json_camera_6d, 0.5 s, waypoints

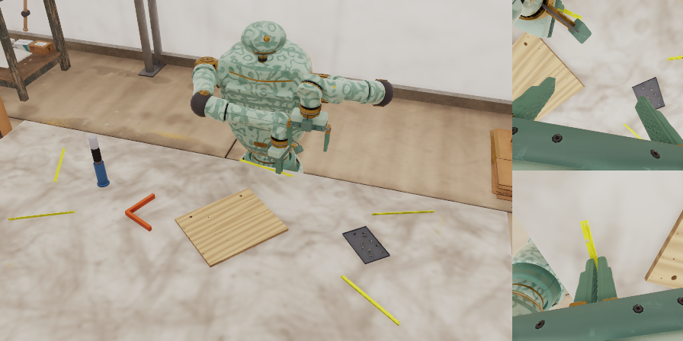R 87 -3 1897, 0 79 61, -46 55 -70, 3. L 171 -87 1666, 0 79 61, 95 18 -24, 110. Base. Camera 1240, 0 -79 -61
{"right": {"position": [0.087, -0.003, 1.897], "rotation": [0.887, 0.283, -0.364, -0.462, 0.545, -0.700], "gripper": 0.003}, "left": {"position": [0.171, -0.087, 1.666], "rotation": [0.303, -0.580, 0.756, 0.953, 0.181, -0.243], "gripper": 0.110}, "base": [0.000, 0.000, 0.000]}

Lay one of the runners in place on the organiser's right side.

{"right": {"position": [-0.003, 0.024, 1.858], "rotation": [0.354, 0.581, -0.733, -0.935, 0.215, -0.282], "gripper": 0.004}, "left": {"position": [0.170, -0.087, 1.666], "rotation": [0.303, -0.580, 0.756, 0.953, 0.181, -0.244], "gripper": 0.110}, "base": [0.000, 0.000, 0.000]}
